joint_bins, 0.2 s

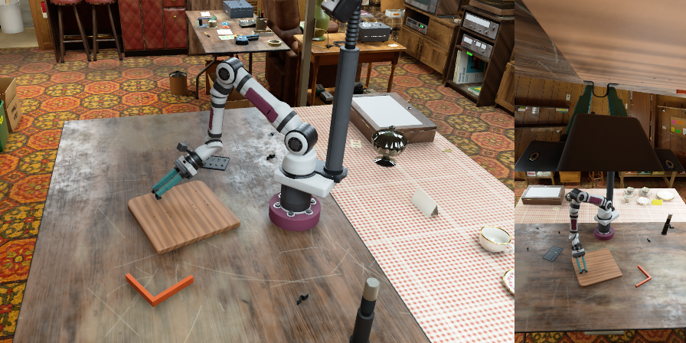R joints 89 52 121 -47 -66 -154, 194 -418 56, 77 -40 -50, 45 89 -1, 24. Camera 1142 506 932, -74 -42 -52, -51 86 3

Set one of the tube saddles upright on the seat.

123 130 124 131 130 130 51
